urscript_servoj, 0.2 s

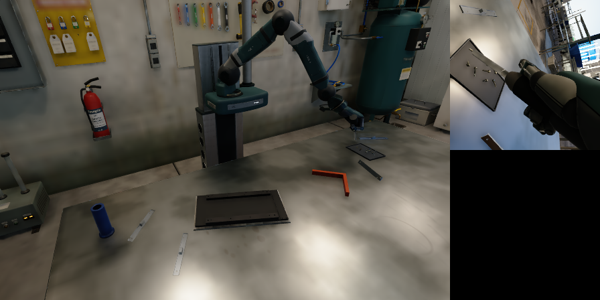R joints -40 44 106 -17 -37, 545 390 117, 43 -11 -90, 37 93 7, 0, tips 66 96 77, 21 38 78, 5 34 72. Torso joints 645. Base. Camera 1212 -543 600, -81 35 -47, 42 91 -5
servoj([-0.6901, 0.7596, 1.8481, -0.2967, -0.6386])
rq_move(255)
set_thumb([0.066, 0.096, 0.077])
set_index([0.021, 0.038, 0.078])
set_middle([0.005, 0.034, 0.072])
set_torso([0.645])
set_base([0.000, 0.000, 0.0000])

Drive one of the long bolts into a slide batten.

servoj([-0.6449, 0.7400, 1.8071, -0.2478, -0.7937])
set_thumb([0.064, 0.096, 0.079])
set_index([0.021, 0.038, 0.071])
set_middle([0.005, 0.037, 0.062])
set_base([0.000, 0.000, 0.0002])
